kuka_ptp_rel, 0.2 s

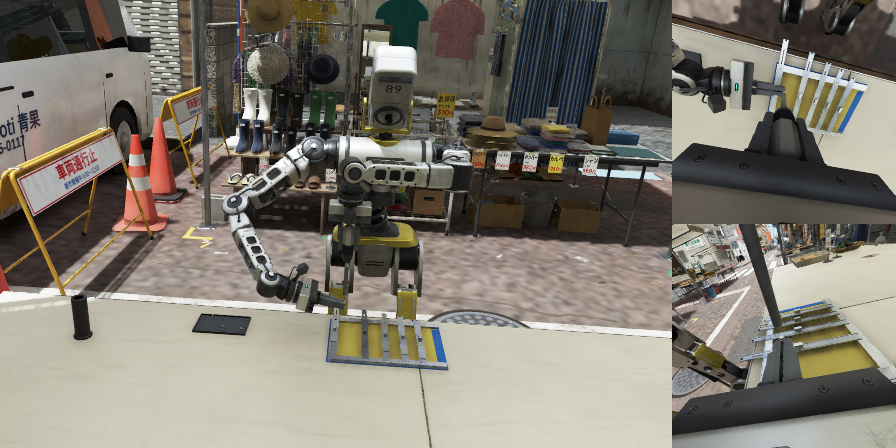R joints 39 50 -71 82 -29 54 -111, 411 -117 847, 1 97 -25, 100 -1 -1, 2. L joints 96 -5 -88 74 -85 94 -102, 411 -106 1026, -1 0 -100, 3 100 0, 30. Torso joints 431. Base. Camera 1835 -142 1608, -94 0 -34, -2 100 5

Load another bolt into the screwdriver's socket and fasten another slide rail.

R: GRIP(0.0)
L: PTP_REL {A1 -0.81, A2 0.07, A3 -0.64, A4 0.17, A5 -0.63, A6 -0.76, A7 0.01}
L: GRIP(0.0)
